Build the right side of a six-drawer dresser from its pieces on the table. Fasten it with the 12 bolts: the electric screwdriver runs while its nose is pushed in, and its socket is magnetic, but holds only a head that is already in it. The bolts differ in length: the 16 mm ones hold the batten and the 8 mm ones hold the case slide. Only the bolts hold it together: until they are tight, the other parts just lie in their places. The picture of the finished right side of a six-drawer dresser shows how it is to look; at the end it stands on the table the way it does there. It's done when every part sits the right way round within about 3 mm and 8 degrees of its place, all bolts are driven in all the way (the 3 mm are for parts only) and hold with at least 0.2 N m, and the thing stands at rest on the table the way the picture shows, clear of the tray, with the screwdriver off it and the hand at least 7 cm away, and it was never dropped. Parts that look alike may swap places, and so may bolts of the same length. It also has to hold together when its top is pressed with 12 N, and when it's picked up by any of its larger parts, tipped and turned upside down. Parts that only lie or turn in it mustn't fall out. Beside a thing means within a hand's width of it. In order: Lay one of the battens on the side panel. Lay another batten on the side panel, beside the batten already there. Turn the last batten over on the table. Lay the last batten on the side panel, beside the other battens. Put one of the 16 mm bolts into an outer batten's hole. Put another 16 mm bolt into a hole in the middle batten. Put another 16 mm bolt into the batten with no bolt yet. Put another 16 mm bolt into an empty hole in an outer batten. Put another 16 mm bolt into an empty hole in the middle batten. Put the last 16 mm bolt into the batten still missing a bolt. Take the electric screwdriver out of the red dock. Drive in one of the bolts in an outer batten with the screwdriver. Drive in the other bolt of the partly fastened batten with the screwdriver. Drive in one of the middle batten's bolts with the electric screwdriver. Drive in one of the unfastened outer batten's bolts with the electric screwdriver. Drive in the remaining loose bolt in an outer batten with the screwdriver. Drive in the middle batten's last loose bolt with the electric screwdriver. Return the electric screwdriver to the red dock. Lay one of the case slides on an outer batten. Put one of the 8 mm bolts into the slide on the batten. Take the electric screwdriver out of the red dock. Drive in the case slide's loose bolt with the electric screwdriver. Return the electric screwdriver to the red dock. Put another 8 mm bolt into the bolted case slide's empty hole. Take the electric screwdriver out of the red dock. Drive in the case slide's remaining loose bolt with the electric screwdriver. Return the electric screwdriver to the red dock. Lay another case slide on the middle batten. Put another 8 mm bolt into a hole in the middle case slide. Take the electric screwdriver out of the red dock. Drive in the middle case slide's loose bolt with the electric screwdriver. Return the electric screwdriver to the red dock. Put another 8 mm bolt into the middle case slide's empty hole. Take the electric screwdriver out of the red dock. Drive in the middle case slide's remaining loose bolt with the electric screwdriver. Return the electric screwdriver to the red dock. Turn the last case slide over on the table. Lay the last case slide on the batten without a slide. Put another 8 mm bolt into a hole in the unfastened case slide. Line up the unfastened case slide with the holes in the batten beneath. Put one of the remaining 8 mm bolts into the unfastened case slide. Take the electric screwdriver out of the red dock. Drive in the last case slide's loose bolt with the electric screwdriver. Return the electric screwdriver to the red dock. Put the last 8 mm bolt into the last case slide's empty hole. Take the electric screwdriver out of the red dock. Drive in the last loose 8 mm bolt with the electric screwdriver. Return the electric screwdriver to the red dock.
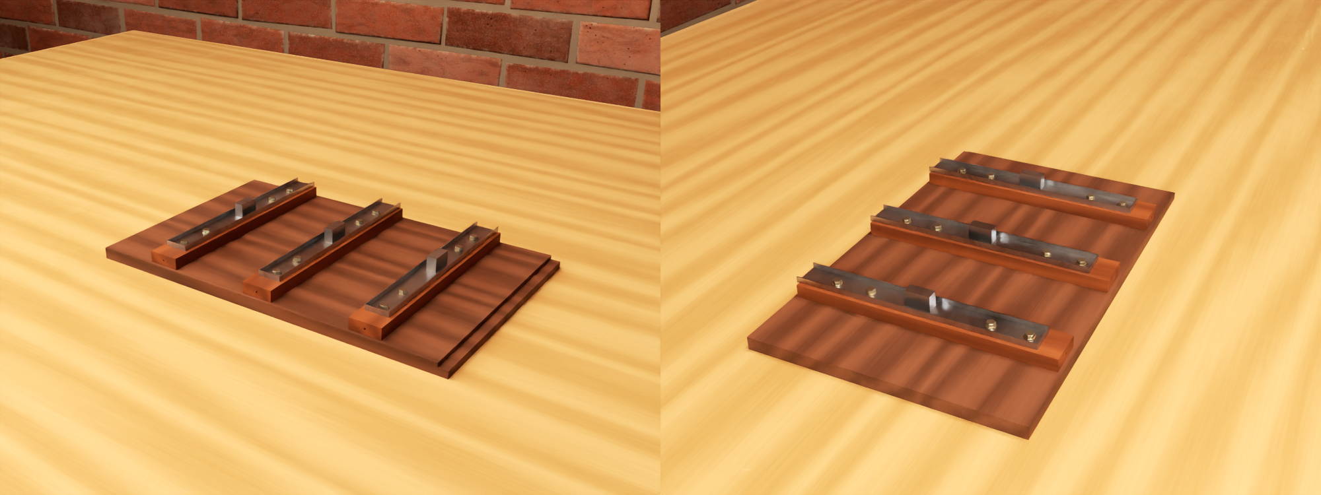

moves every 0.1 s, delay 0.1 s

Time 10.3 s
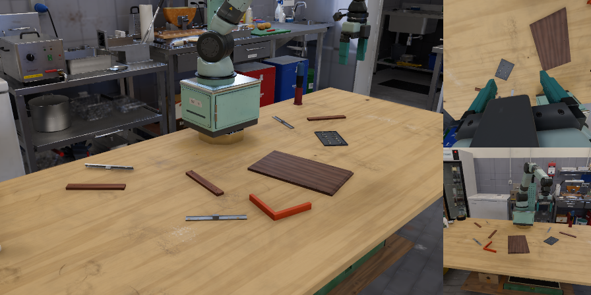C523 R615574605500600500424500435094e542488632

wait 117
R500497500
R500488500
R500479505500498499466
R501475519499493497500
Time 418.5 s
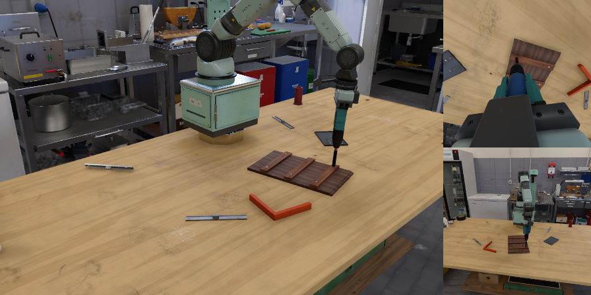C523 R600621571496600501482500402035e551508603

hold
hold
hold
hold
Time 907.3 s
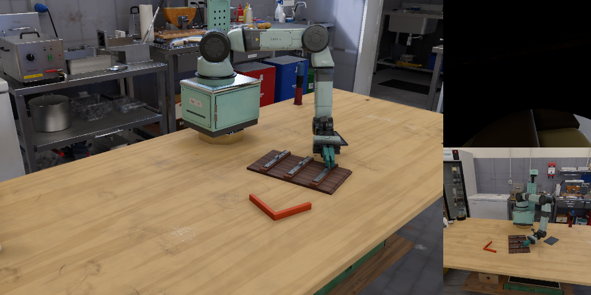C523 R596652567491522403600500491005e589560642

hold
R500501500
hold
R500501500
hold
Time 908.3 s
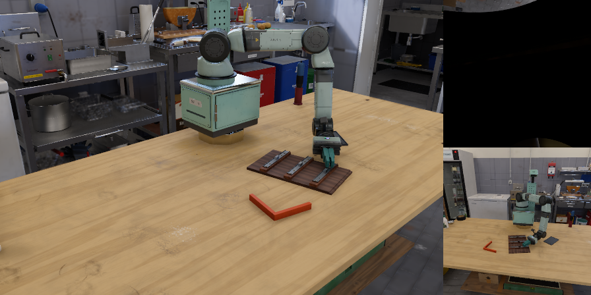C523 R596653566491522403600500491005e589561642

hold
hold
hold
hold
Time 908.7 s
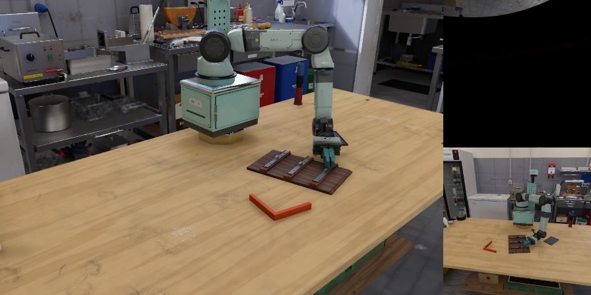C523 R596653566491522403600500491005e589561642

hold
hold
Re502505523
hold
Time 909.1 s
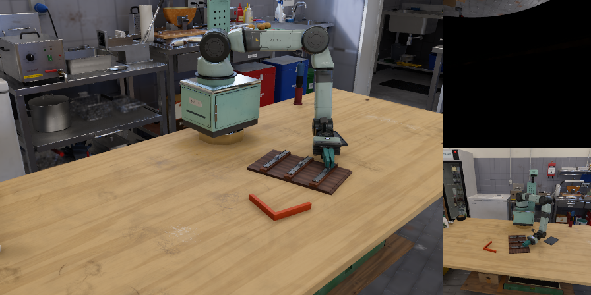C523 R596653566491522403600500491005e590562645

R500501501501500499500
hold
R500501500501500500500
hold
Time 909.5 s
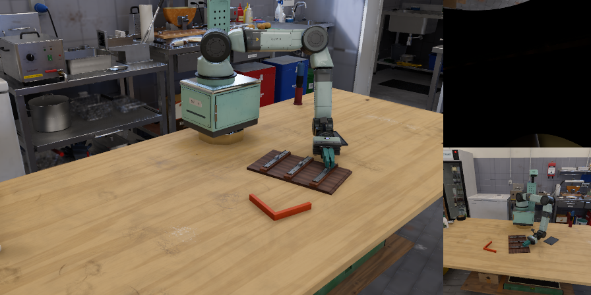C523 R596653566491523403600500491005e590562647

hold
hold
hold
hold
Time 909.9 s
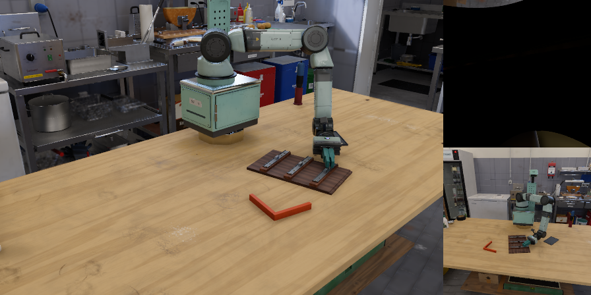C523 R596653566491523403600500491005e590562647

hold
hold
hold
hold
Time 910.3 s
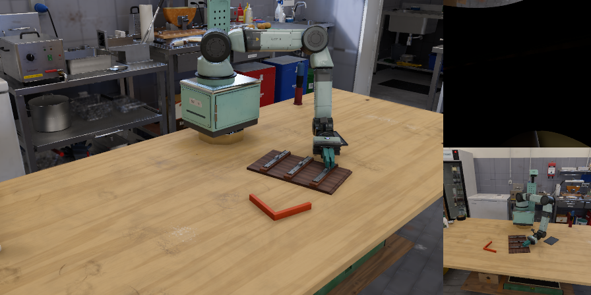C523 R596653566491523403600500491005e590562647

hold
hold
hold
R500501501500500500500
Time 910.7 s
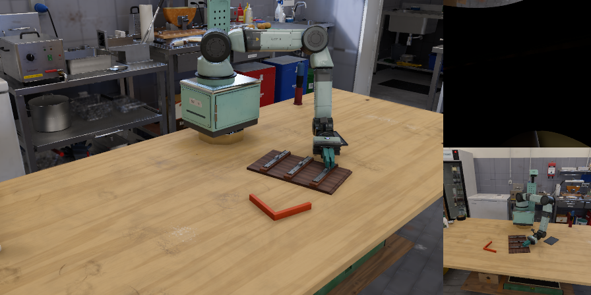C523 R596653566491523403600500491005e590562647

R500500501499500500500
hold
R500501501
hold
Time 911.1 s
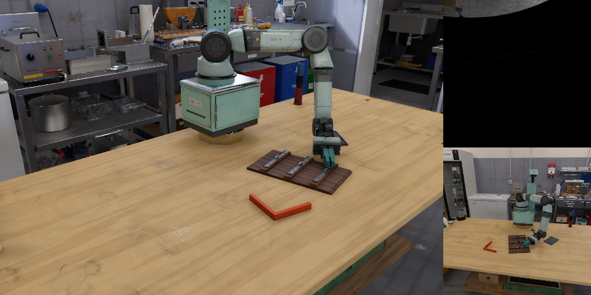C523 R596653566491522403600500491005e590563647

R500501501500500500500
hold
hold
hold
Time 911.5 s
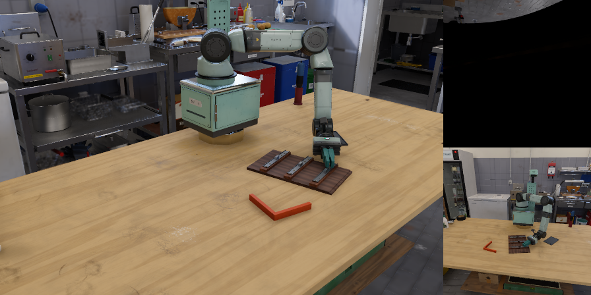C523 R596653567491521403600500491005e590563648

hold
hold
hold
hold
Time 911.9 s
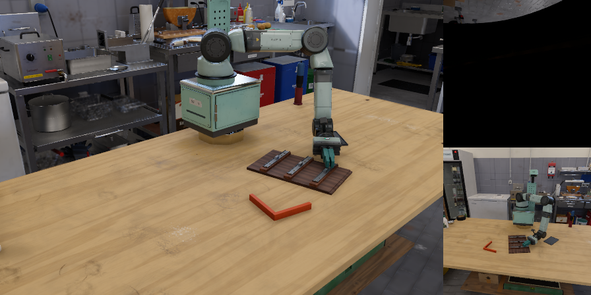C523 R596653567491521403600500491005e590563648

hold
Re500503511
hold
R500500501500499500500
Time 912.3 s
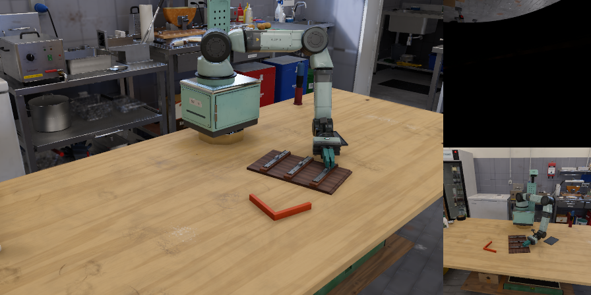C523 R596653567491521403600500491005e590564650

R500501501499499500500
hold
R500500501
hold
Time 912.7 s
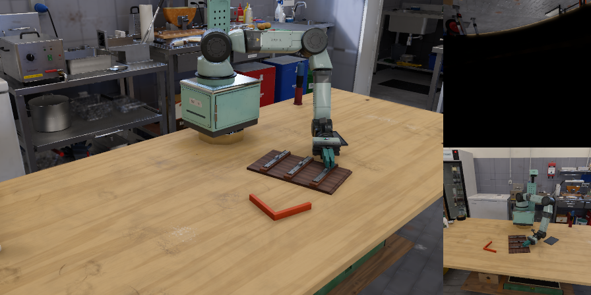C523 R596653567492520402600499492005e590565651

hold
R500501501
hold
hold
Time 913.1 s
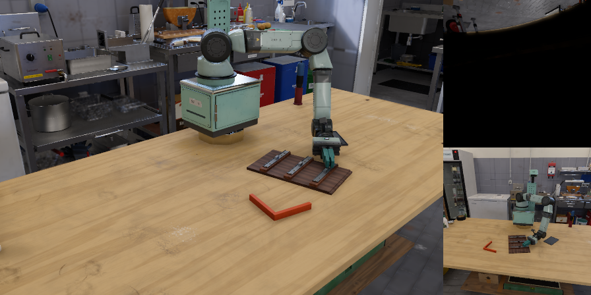C523 R596653567492520402600499492005e590565651

hold
hold
hold
hold
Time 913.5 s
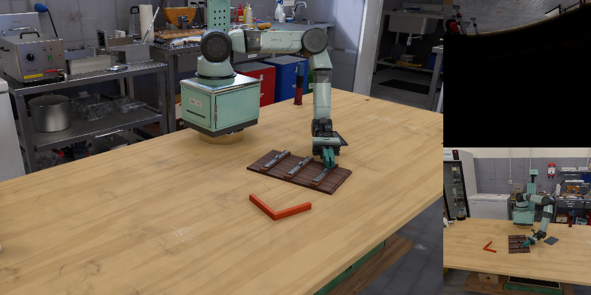C523 R596653567492520402600499492005e590565651

hold
R500501500501500500490
hold
R500500500501500500514
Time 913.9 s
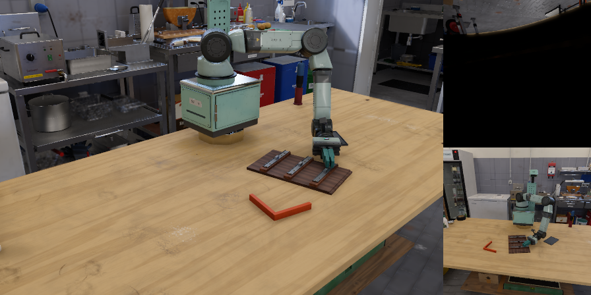C523 R596653567492520402600499492005e590564651

R500500500500500500511
hold
hold
hold
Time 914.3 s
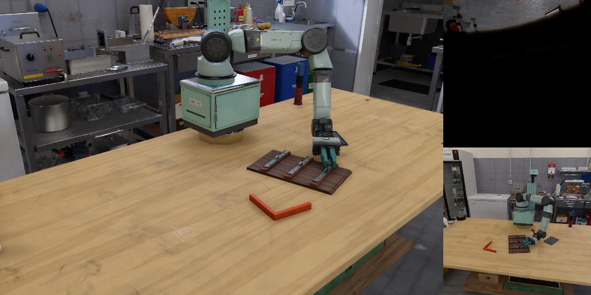C523 R596653567492520402600500492016e590565651

R500499500
R500498500
R500497500
R500495500500500500510
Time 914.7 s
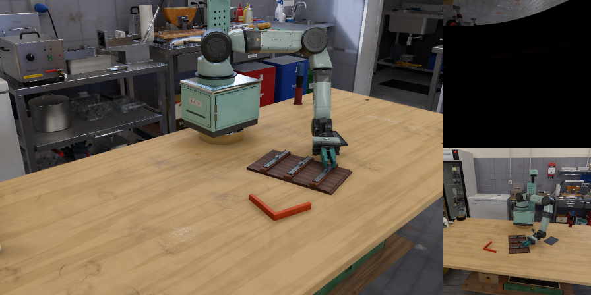C523 R596652567492520402600500492016e590564651

R500495500
R500496500
hold
hold
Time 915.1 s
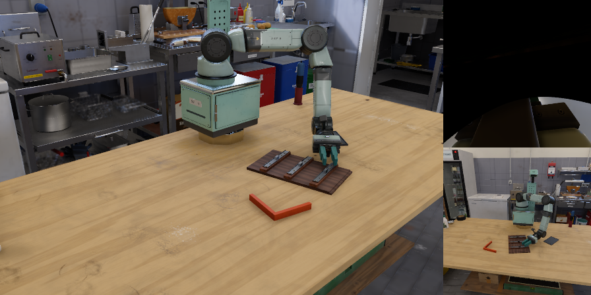C523 R596650567492520402600499492026e590562651

hold
hold
hold
hold
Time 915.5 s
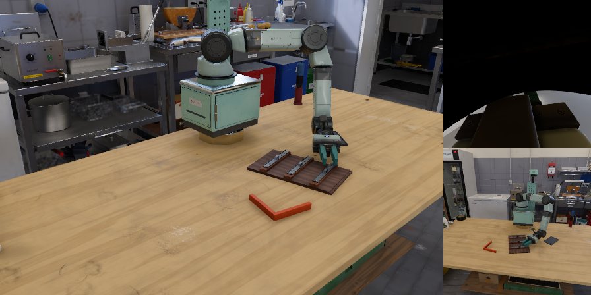C523 R596650567492520402600500492026e590562651

hold
hold
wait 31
R500498500501500500540
R500492500504500500540
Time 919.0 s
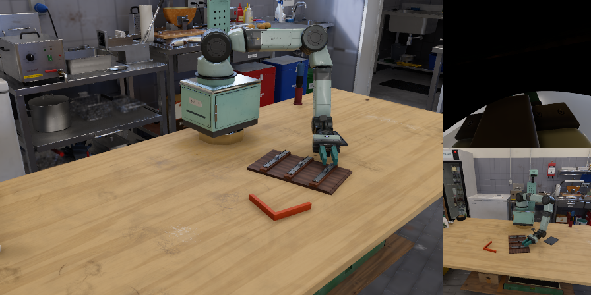C523 R596650567492520402600500492026e590562651

R500489499509499501540
R500493499518499501528
R500499500524498501500
R500503501527497501500
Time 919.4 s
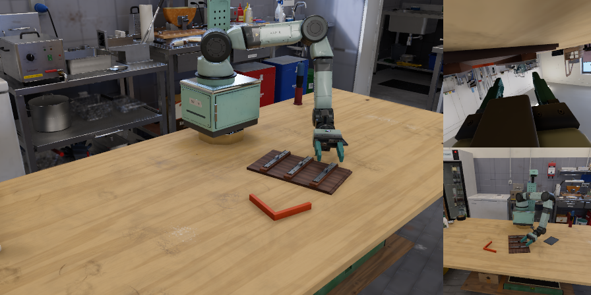C523 R596647566493535406600502493069e588551648

R500505501529497501500
R500506502529496500500
R499506503529496500500
R500505503528496499500
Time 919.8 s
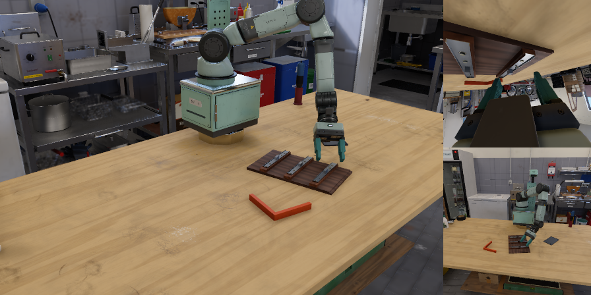C523 R595649567497574432600505500070e579529629

R501504502525496499500
R501504502522496498500
R501505501518497498500
R500507501512498499500
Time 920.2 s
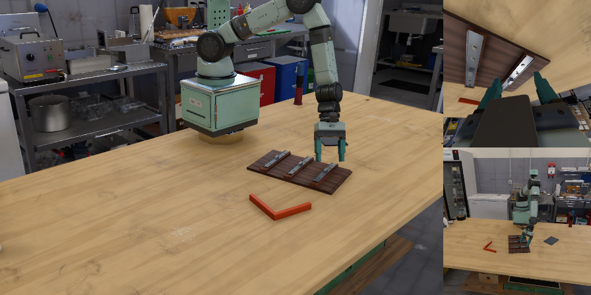C523 R596651569502592462600501507070e567522608

R499509501506498499500
R499506501503499500500
R500502501501500500500
hold
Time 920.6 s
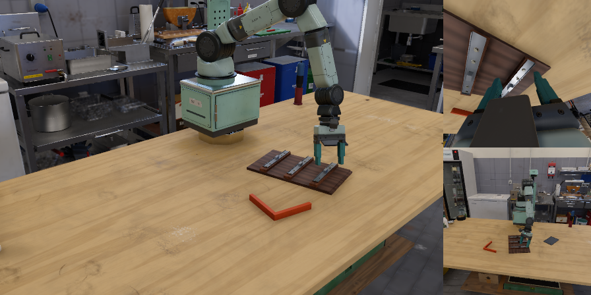C523 R596654569503595470600500510070e564524602

hold
hold
hold
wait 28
R500495500501503499500
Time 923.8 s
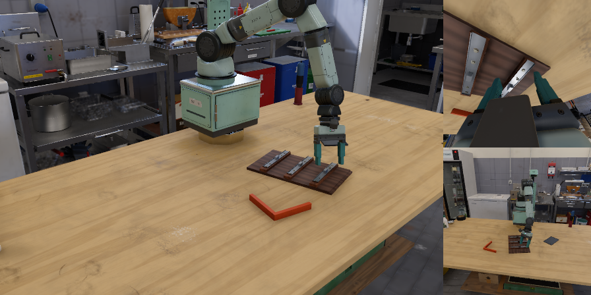C523 R596654569503595470600500509070e564524602

R500489501502508499493
R499489501503516498500
R499493501505524496500
R499497500506528496493
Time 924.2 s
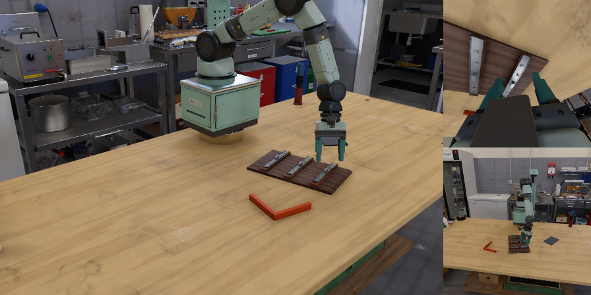C523 R595650569501596473600497492063e561521600

R499499499506530496500
R499500500505530497493
R499500500505530498500
R500500500505530498493
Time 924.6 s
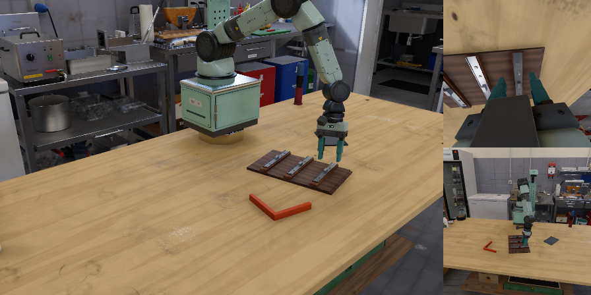C523 R595650569495598483583495444050e557523595

R500500500504530499500
R499500500504531500493
R499500500503531500500
R499500500503531501493
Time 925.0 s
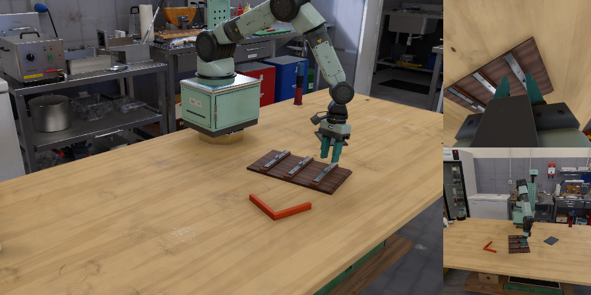C523 R595650569490599492548498413036e557525593

R500500501503530502500
R499500500502530502497
R499500500502530503500
R499500499502530504500
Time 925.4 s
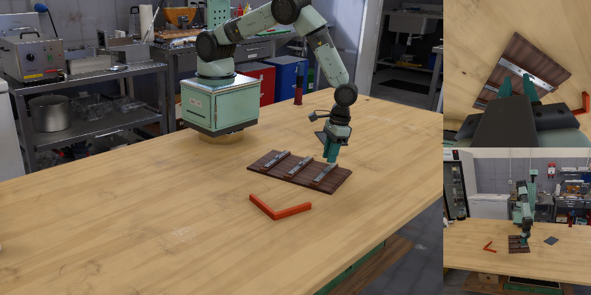C523 R594650569485599502504502400026e558528592

R499500499501530505500
R499500500500529505500
R499501500500527505500
R499502500500523505500
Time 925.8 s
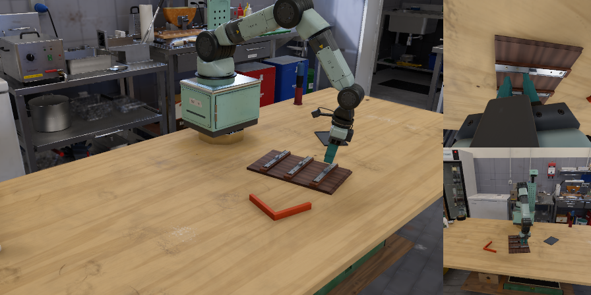C523 R594650569481598510461502408026e560531592

R499503501500518504500
R500506501500511502500
R500508500500505501500
R500506499
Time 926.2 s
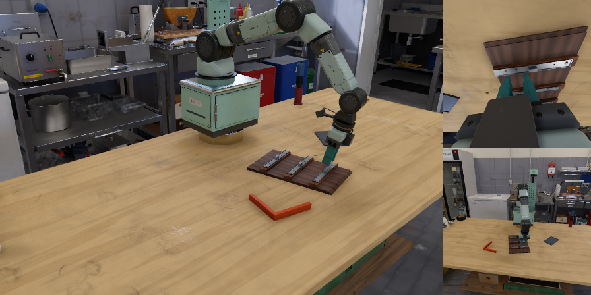C523 R594652569479597514444500417026e562534592

hold
R499500500500500500500
hold
R500500500
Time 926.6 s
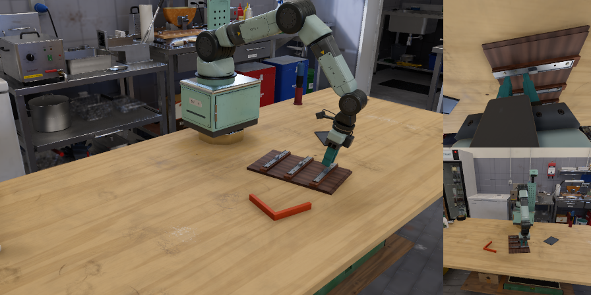C523 R594653569479597514444500417026e562534592

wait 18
R500500500500500500493
hold
hold
R500500500500500500493
hold
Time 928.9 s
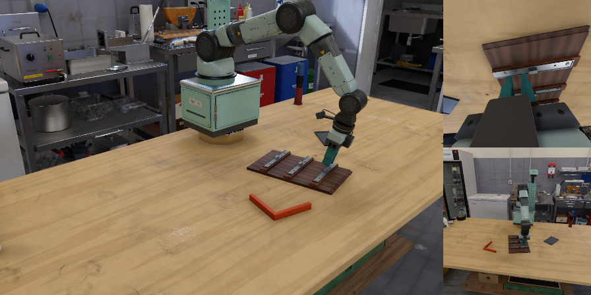C523 R594653569479597514444500417014e562534592

hold
R500502500
R501505500501498500500
R501507501
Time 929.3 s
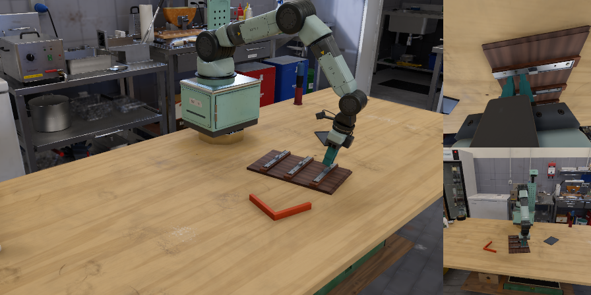C523 R594653569479597514444500417014e562535592

R500508501
R500506500
hold
hold
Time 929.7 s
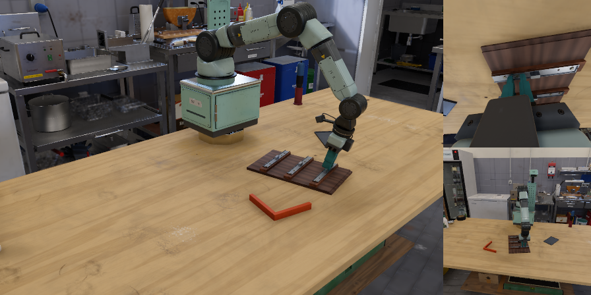C523 R594656569479597514446500416014e563537591

hold
hold
hold
R499500500
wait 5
R500500500500500500496
hold
hold
R500500500500500500497
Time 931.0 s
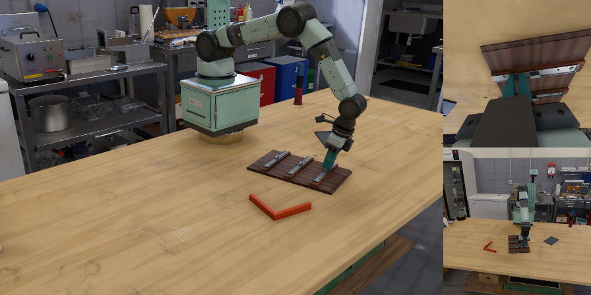C523 R594656569479597514446500416010e563537591

hold
hold
hold
R500500500500500500497
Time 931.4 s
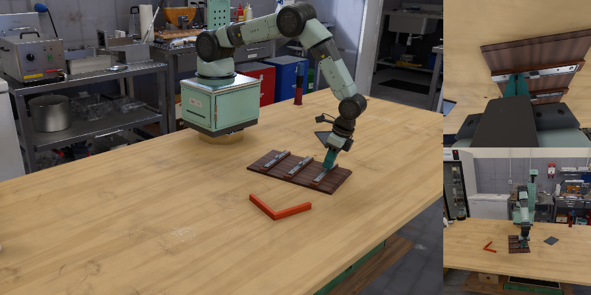C523 R594656569478597514445500416006e563537591

hold
hold
hold
R500500500500500500506
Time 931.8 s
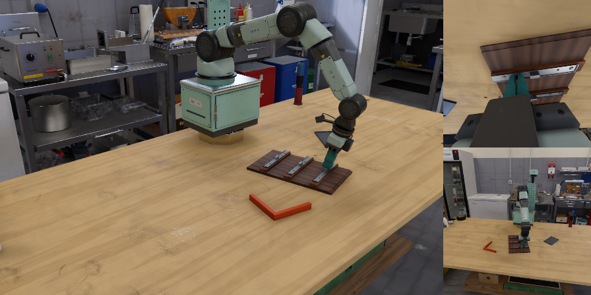C523 R594656569478597514446500416006e563537591

hold
hold
R501499500
R501498500
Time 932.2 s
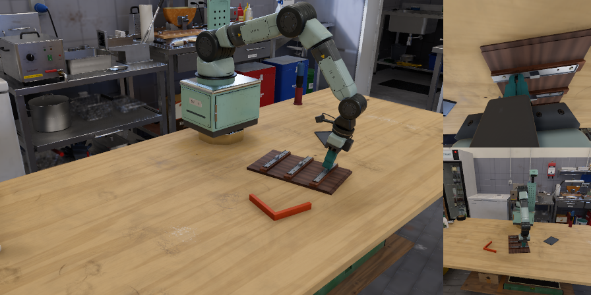C523 R594656569478597514445500416006e563537591

R501497500
R501497500
R501496500
R501495500
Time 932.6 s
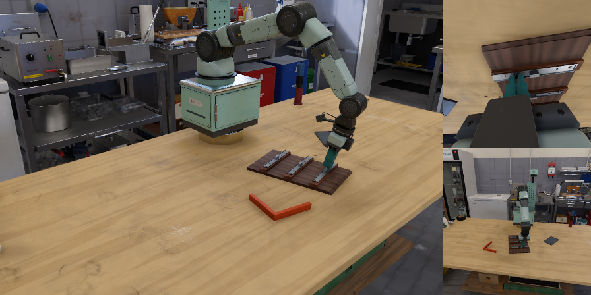C523 R594655569478597514445500416006e562536591

R500496500
hold
hold
hold
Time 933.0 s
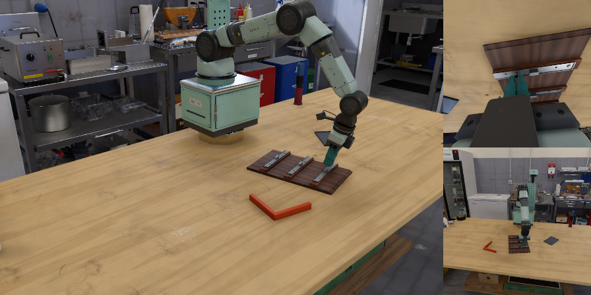C523 R594653569478597514445500416006e562535592

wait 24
R500499500
R500492502
R502484507502502499500
R507482520506507497500
R512483534509511496500
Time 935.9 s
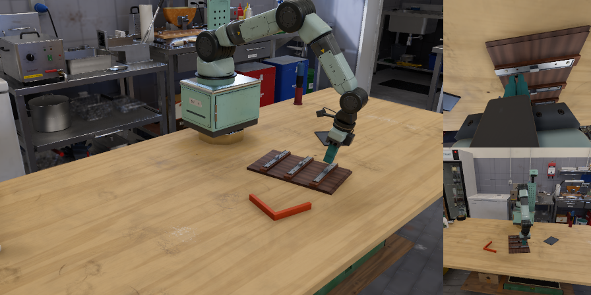C523 R595649571480597517443503418006e560531592

R514488543513514497500
R516493547515515498500
R517497547517515500500
R516498545518515502500
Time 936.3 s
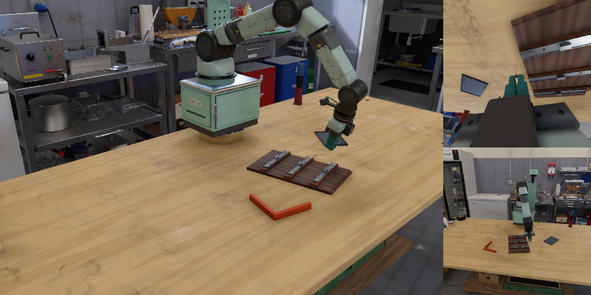C523 R601644590489592538428519433006e559530591

R515498544519515504500
R515497543519513506500
R514497542519512509500
R514498542519511511500
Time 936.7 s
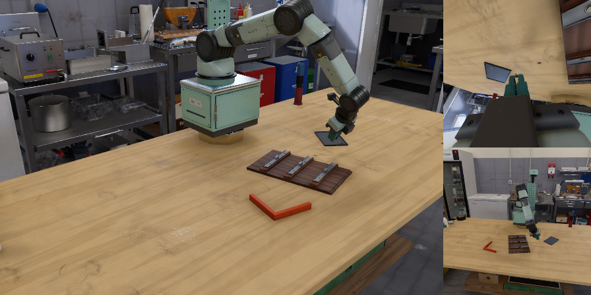C523 R608643609493577563414528457006e561538589

R513501542518509513500
R511505542518507515500
R510508541517506516500
R510509538516505516500
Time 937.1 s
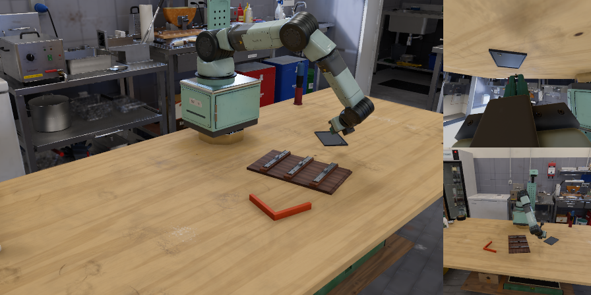C523 R613645628488555583405518475006e568553591

R508513532513503515500
R505517524510502512500
R503517515507501508500
R502515507
